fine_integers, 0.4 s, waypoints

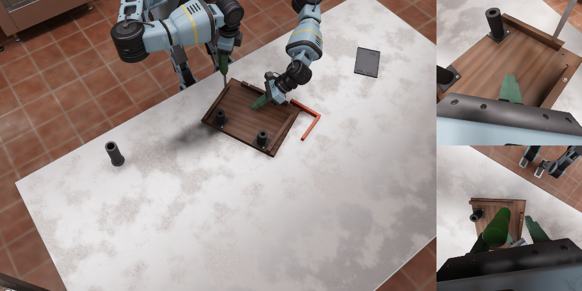R 412 -135 972, -1 0 -100, -63 77 1, 66. L 543 -93 792, -24 -69 -69, -81 53 -25, 0. Base. Camera 1117 -696 1961, -39 29 -88, 59 81 1
41247,-13546,97170,10545,-29545,-109,6611,54321,-9317,79192,10562,-22303,7584,0,0,0,0

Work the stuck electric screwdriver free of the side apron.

41192,-15267,96838,10674,-29466,-159,3611,54183,-9052,77465,10710,-22501,7212,22,-1,3,2
